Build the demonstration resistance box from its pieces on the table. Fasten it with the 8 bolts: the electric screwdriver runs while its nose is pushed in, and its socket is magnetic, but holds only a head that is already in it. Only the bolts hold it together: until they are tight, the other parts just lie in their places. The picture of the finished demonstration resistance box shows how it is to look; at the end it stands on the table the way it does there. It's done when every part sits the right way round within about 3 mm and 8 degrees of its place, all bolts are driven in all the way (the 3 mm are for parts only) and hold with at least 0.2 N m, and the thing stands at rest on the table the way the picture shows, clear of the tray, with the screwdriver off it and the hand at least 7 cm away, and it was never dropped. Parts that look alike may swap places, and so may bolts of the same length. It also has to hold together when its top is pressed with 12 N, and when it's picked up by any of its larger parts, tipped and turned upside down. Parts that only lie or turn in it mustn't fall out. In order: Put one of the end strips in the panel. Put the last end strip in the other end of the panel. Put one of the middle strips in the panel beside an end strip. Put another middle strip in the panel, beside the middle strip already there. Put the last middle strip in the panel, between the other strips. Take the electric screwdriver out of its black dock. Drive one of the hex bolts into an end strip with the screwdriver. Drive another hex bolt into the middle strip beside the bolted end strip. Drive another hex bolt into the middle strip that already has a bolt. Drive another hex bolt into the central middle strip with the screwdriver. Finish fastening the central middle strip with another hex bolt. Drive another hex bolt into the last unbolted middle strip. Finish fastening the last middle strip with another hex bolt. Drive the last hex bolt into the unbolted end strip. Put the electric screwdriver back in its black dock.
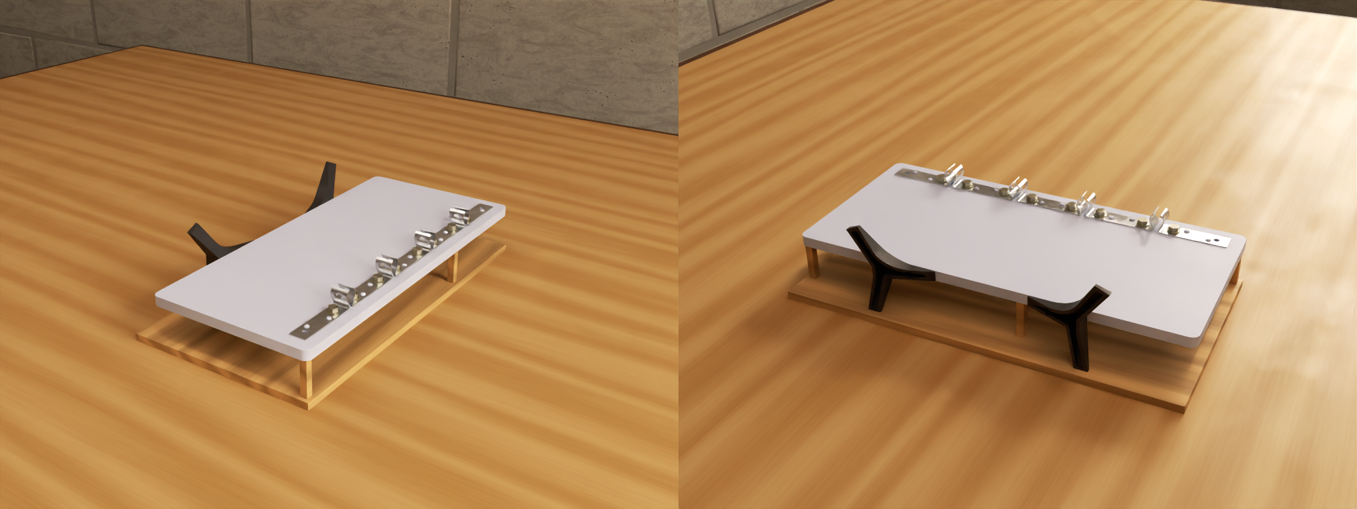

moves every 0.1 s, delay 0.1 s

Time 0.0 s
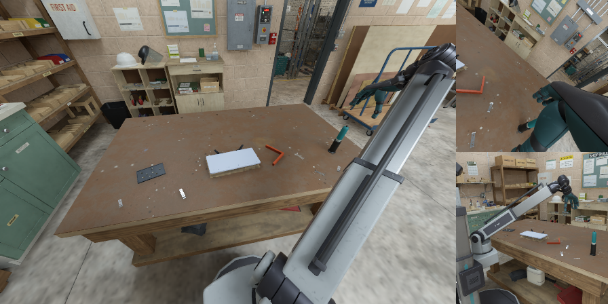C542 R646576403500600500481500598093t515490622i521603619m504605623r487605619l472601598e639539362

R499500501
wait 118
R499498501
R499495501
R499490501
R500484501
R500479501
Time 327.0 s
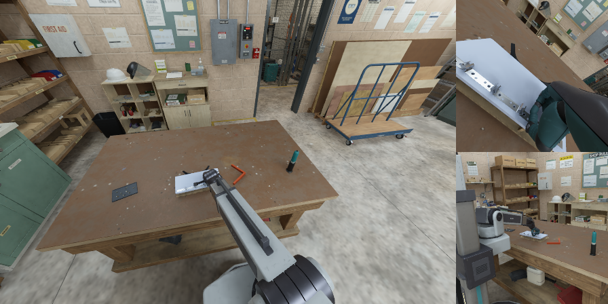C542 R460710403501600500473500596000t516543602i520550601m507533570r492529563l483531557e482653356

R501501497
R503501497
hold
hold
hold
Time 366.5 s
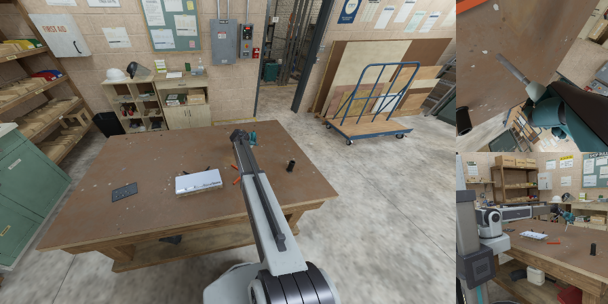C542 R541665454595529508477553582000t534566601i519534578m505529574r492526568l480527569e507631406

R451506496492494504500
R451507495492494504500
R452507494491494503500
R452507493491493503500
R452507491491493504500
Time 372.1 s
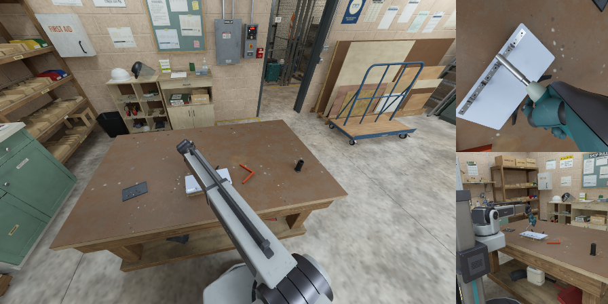C542 R467681424577554533440579512000t535565602i519534578m505529574r491526568l480527569e458629387

R514500502l502500480 B501513500
R514500502 B501513500
R513499501 B501513499
R515499501 B501514499
R516499502r500502490 B501515500
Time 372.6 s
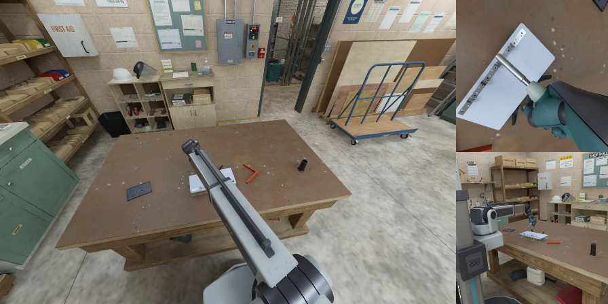C542 R472682425578554532440579513000t535565602i519534578m505529574r491526568l480527569e461630388

R515499502 B502514500
R515499501 B502514500
R516499502 B501515500
R516499502 B501516500
R516499501 B502516500
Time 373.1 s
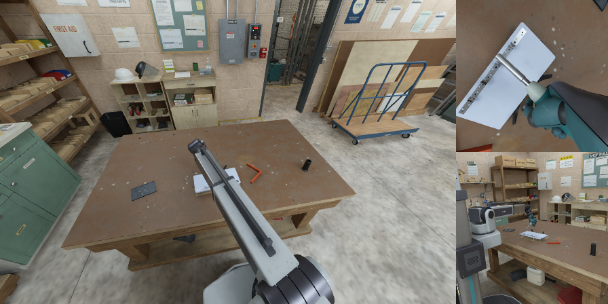C542 R482679427577554534440579511000t535565602i519534578m505529574r491526568l480527569e471627389

R516500502r501502491l503500480 B502516500
R517500502t499503499 B501516500
R517499502 B501516500
R517499501 B502516500
R518499502 B502517500
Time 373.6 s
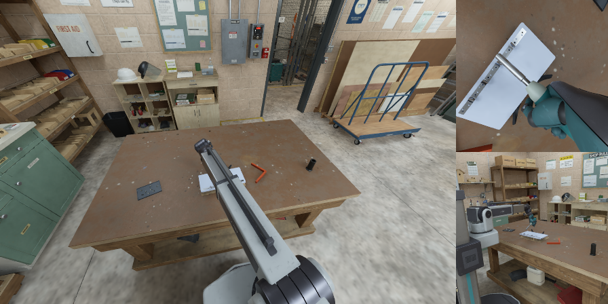C542 R486682427578554533440579512000t535565602i519534578m505529574r492526568l481527569e474630389

R518499502r500501490 B501517500
R517499502t498504497l502500480 B501517500
R518499502r499501490 B502517500
R518500502 B502517500
R518500502 B502517500
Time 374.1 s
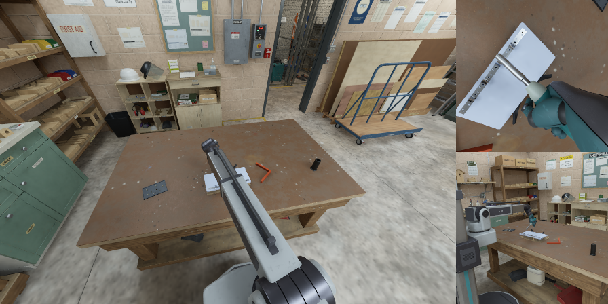C542 R496683428578554533440579512000t535565602i519534578m505529574r492526568l481527569e482631388

R519499502 B501518500
R518499502 B501518500
R518499501 B502518500
R519499502l502499480 B502518500
R518499502 B502518500
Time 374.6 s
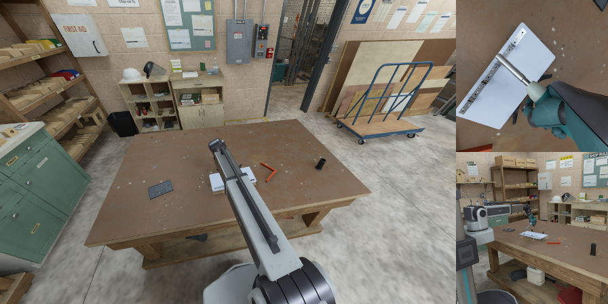C543 R504686429577554533440579512000t535565602i519534578m505529574r491526568l480527569e489634389

R518499502 B502518500
R519500502 B501518499
R518500502 B501518499
R518499501 B502518500
R518499502t499503497l502500480 B502518500
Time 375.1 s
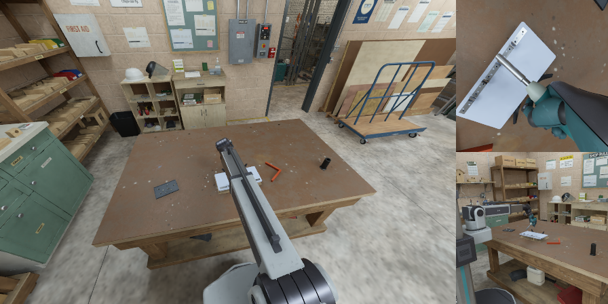C542 R513679429577554533440579512000t535565602i519534578m505529574r491526568l480527569e497627389

R518499502 B502518500
R519499502 B501518500
R518499502r501502490 B501517500
R518499502t499503499 B502517500
R518500502 B502518500
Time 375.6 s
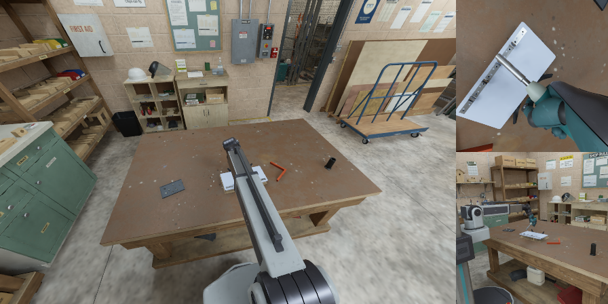C541 R528682431578554532440579513000t535566601i519534578m505529574r492526568l480527569e510630390

R518500502 B502518500
R518499501 B501517500
R517499502 B501517500
R518499502r500501490 B502517500
R517500502 B502517500
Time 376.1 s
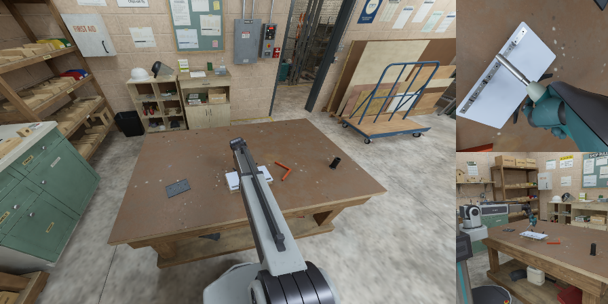C542 R533682430577554533440579512000t535565602i519534578m505529574r492526568l480527569e514630389

R517500502 B501517500
R517499502r499501490l503500480 B501516500
R516499502 B502516500
R516500502 B502516500
R516500501l502500480 B501516500
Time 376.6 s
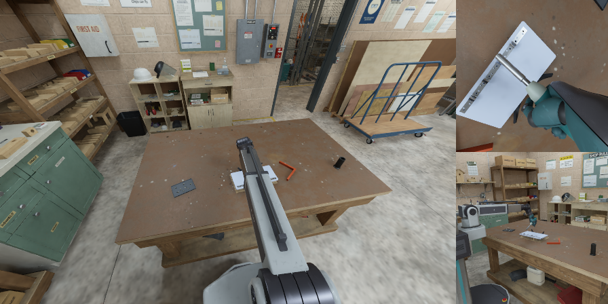C542 R547681436577554533440579512000t535565602i519534578m505529574r491526568l481527569e527630394

R516499501 B501516500
R515499501 B502515500
R515499502 B502515500
R515500502 B501515499
R514499502r500502491 B501514499
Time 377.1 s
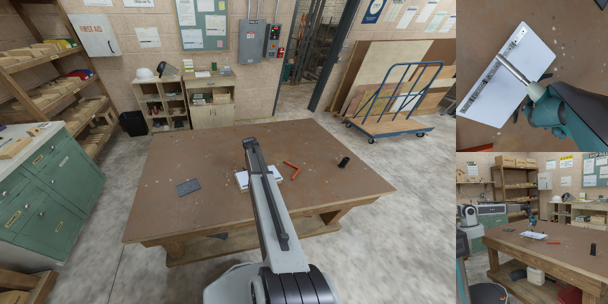C542 R548682431578554532440579512000t535565602i519534578m505529574r491526568l480527569e526630390

R515499501 B501514500
R514500502 B501514500
R513500501 B501513500
R513499501t499504499r501501490 B502513500
R513499502 B502513500
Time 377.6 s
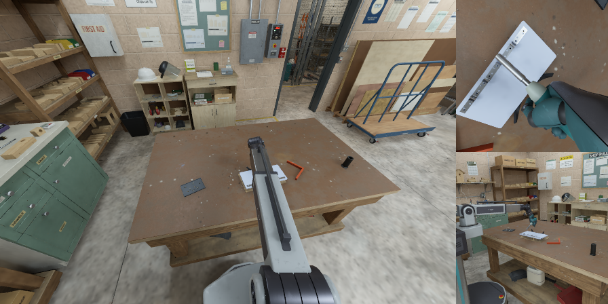C542 R560682434577554533440579512000t535565602i519534578m505529574r491526568l480527569e537630393

R512500502 B501512500
R512500501 B501512500
R512499501t499504497 B501512500
R511499501 B501511500
R510499501r500501490 B501510500
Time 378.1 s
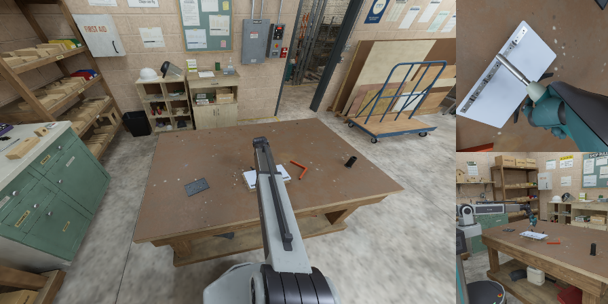C543 R568681428577554534440579511000t535565603i519534578m505529574r492526568l480527569e545629387

R511500501t499504497 B501510500
R510500502 B501510500
R509499501 B501510500
R508499501r499501491 B501509500
R508499501 B500508500
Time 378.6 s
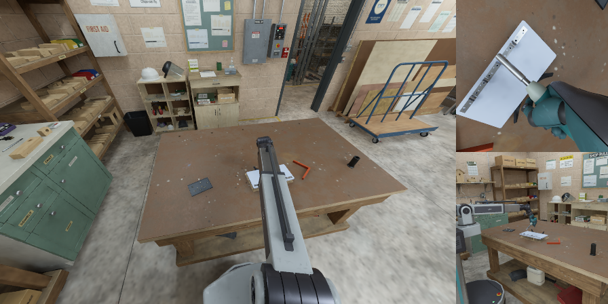C542 R573681433578554532440579513000t535566602i519534578m505529574r492526568l480527569e548629392

R509500501 B500508500
R508500501t498503497l502500481 B501508500
R506500501i500498497 B501507500
R506499501i500498496 B501506500
R507499501 B501506500
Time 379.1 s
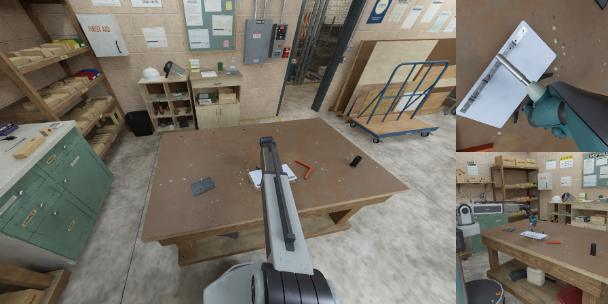C542 R576682434578554533440579512000t535566601i519534578m505529574r491526568l480527569e551631393

R506500501i500497495 B500506500
R505500500r500501490 B500505500
R504499500i501497494m500499500 B500504500
R504499501t499503499i501497493 B501504500
R504499501i501497493 B501504500
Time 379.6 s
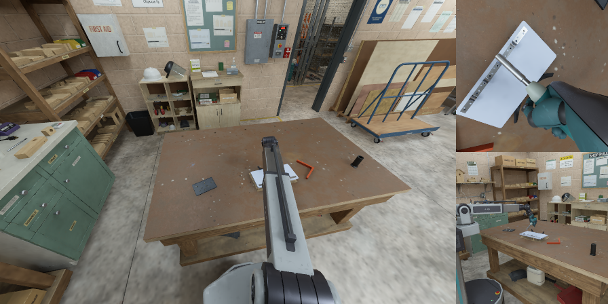C542 R579684433577554534440579512000t535565601i519533576m505529574r491526568l480527569e553632392

R503500501i500496492 B500503500
R502500500r501501491 B500502500
R502499500i500496491 B500502500
hold
Ri500497490 B500501500
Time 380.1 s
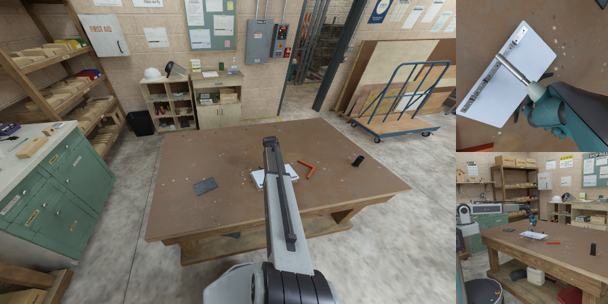C542 R581684433577554534440579512000t535565602i519532576m505528574r492526568l480527569e554632392

R501500500
hold
Ri500497490
Rr500501490
Rt499504498i500497489
hold
Rr499501491
Ri500497489
hold
Rt499504497i500498488
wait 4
Ri501498488
R496500501
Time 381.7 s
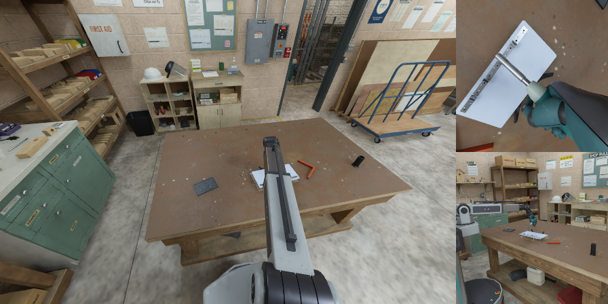C542 R581684433577554534440579512000t535565601i519532574m505528574r491526568l480527569e555632392

R491501503r500502491
R481503506499500501500
R471505508i500498487
R461506509499500501500
R454506510499500502500
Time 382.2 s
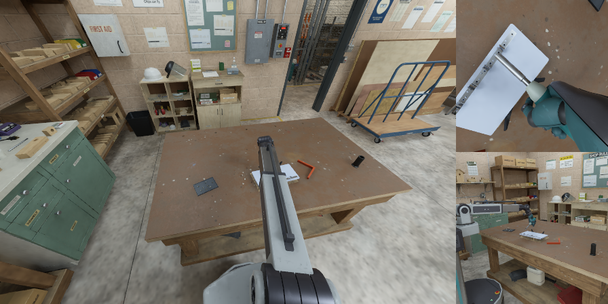C542 R566687437577555533439579511000t536565601i519532574m505528574r492526568l480527569e545634395

R451507510
R450507509499499501500
R450507507499499501500r500501491l503500481
R450506505t499504498
R450506503499500502500
